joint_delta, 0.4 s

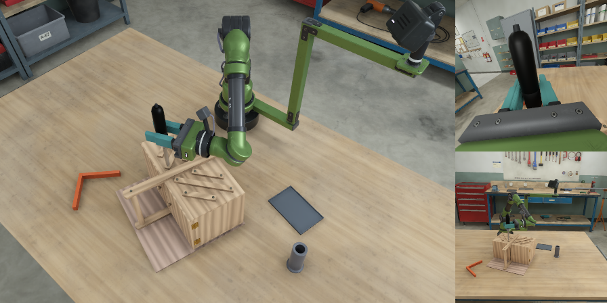R joints -35 29 3 97 -130 133 -101, 427 66 1072, 35 -94 0, -94 -35 0, 34. Camera 813 622 1745, -50 -41 -76, -63 77 0

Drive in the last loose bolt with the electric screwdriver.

R502503504501505500507466
